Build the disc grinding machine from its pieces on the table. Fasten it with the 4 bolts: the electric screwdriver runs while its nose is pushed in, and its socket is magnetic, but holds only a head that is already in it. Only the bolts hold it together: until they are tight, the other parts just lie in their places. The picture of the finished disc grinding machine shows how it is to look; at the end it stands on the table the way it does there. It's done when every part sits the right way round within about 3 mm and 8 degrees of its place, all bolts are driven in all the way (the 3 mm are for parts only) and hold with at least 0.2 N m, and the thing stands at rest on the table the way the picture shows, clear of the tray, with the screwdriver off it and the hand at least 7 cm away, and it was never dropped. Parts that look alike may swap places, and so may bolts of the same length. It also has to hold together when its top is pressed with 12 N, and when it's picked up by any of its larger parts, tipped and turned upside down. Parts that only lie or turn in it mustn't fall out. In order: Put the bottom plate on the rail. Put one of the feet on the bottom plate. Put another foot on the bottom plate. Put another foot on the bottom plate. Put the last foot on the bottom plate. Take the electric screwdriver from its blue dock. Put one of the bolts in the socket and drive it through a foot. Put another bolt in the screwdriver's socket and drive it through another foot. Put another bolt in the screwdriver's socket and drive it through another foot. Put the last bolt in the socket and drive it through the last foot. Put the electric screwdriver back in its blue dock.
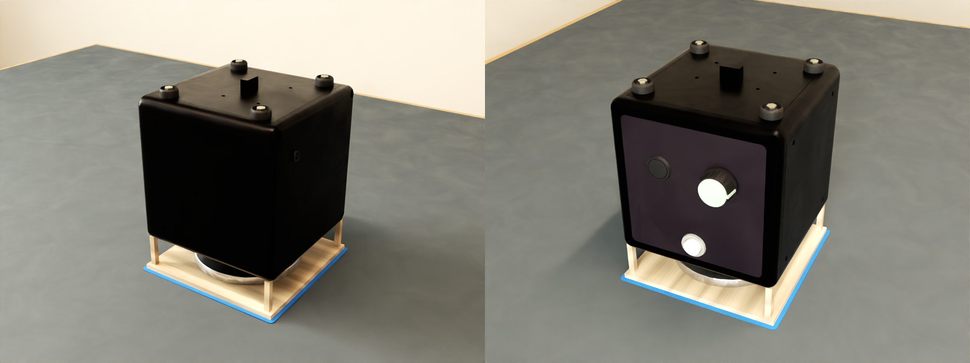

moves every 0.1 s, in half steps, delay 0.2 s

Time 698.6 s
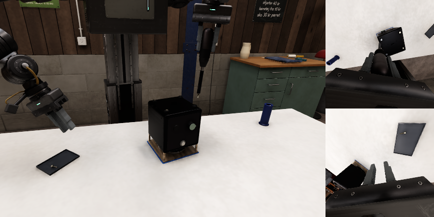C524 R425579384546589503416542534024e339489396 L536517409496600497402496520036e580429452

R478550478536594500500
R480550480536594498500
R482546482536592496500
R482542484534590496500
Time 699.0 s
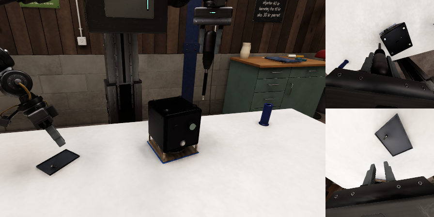C524 R419589379544590497455525586024e339493399 L538518409499600498405500531036e579429451

R487538487528574495500 L498498500
R491534493518546498500
R496524496508520499500
R498510500502506500500
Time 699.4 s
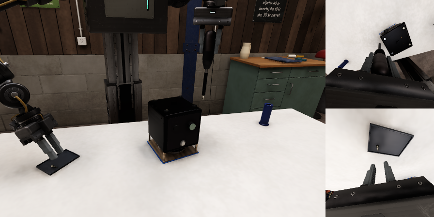C524 R416598376543590492511503599024e339499402 L538518409499600498405500531036e579429451

hold
hold
hold
hold
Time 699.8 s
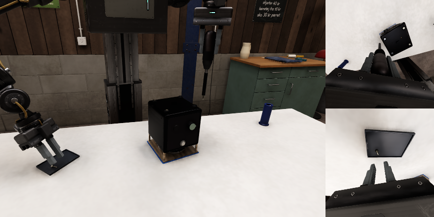C524 R416601375543590491520500598024e340501402 L538518409499600498405500531036e579429451

hold
hold
hold
hold
hold
hold
R500500500
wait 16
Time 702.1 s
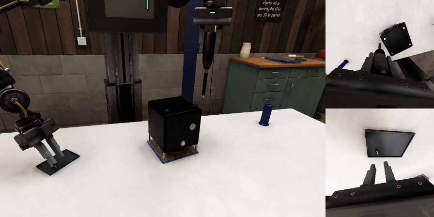C524 R415601375543590491520500598024e340501402 L538518409499600498405500531036e579429451

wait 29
R498500500500500500487 L498498500
R494508503500496500500 L490498497
R488516505500492500500 L479500490
R486524505500490500500 L466502481
R486524503500492500500 L459504478
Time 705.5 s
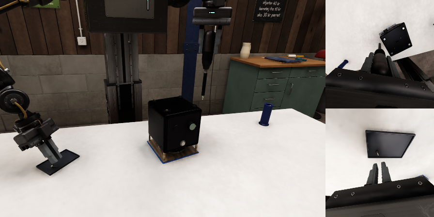C524 R415602375543590492519500598011e340501402 L537518409499600498405500531036e579429451

R492524501500494500500 L468510483
R496520500 L485514494
R500516502 L498512500
R500514502498500500489 L502508502
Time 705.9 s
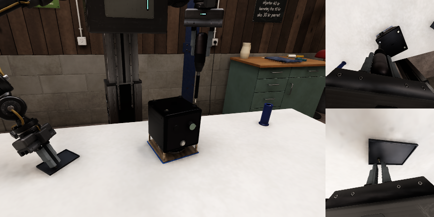C524 R413607376543590494514500599011e341503403 L530520405499600498405500531036e574430446

R502510502 L502506502
L500504500
hold
hold
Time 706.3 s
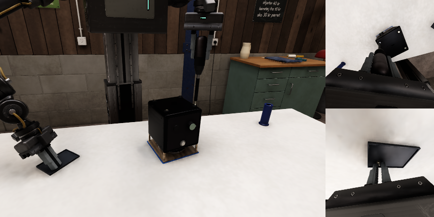C524 R413609376543590494513500599004e342504403 L530522406499600498405500531036e573431445

hold
hold
L500498500
hold
hold
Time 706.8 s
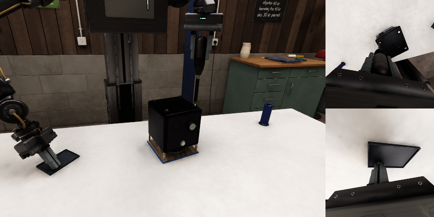C524 R413609376543590494513500599003e342504403 L530522405499600498405500531036e573432445

hold
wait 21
L498500500
L498502500
L498504500
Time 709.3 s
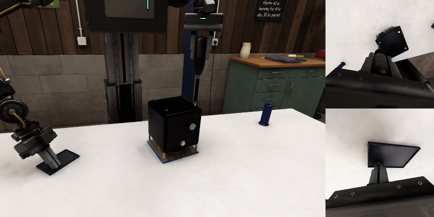C524 R413609376543590494513500599003e342504403 L530522405499600498405500531036e573432445

L498504500
L498504500
hold
L500500502
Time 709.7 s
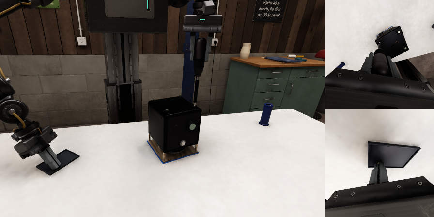C524 R413609376543590494513500599003e342504403 L530523405499600498405500531036e573433444

L500500502
L500502502
L500504500
L500504500
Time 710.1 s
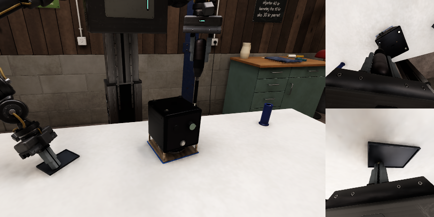C524 R413609376543590494513500599003e342504403 L530524406499600498405500531036e573433444

L500504498
L500504498
L500504500
L500504500
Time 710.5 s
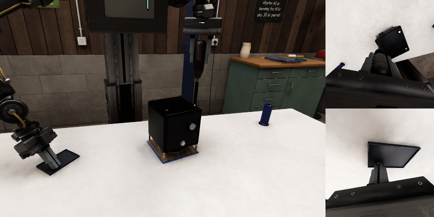C524 R413609376543590494513500599003e342504403 L530525406499600498405500531036e573434444

hold
L500506500
L500508500
R500500500 L500498500
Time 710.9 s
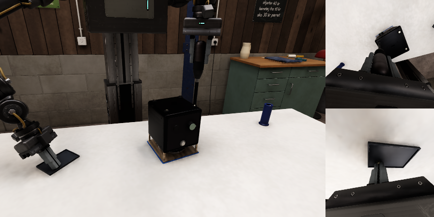C524 R413609376544590494513500599003e342504403 L530525406499600498405500531036e573434444

hold
hold
hold
hold
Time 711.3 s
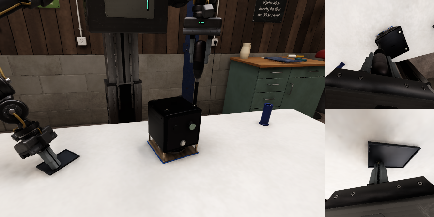C524 R413609376543590494513500599003e342504403 L530525406499600498405500531036e573434444

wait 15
L500500500
L500504500
L500506500
L500508500
L500508500
hold
L502508500
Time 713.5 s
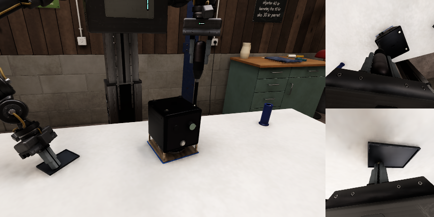C524 R413609376543590494513501599003e342504403 L530526406499600498405500531036e573434444

hold
L502508500
L500508500
hold
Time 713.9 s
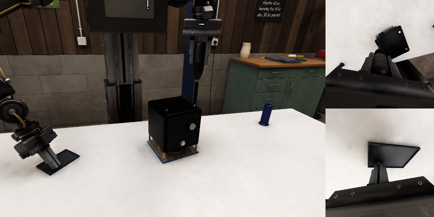C524 R413609376543590494513501599003e342504403 L530526406499600498405500531036e573435444

L500508500
hold
L502510500
hold
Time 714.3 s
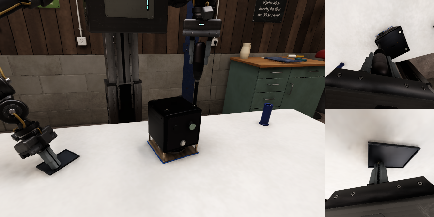C524 R413609376543590494513500599003e342504403 L530526406499600498405500530036e573435444

hold
hold
hold
L500508500
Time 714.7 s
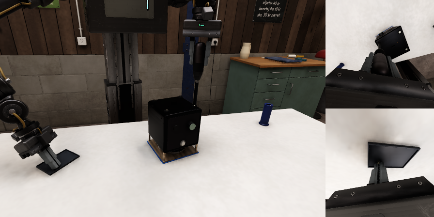C524 R413609376543590494513501599003e342504403 L530527406499600498405500531036e573435444

L500510500
hold
hold
hold
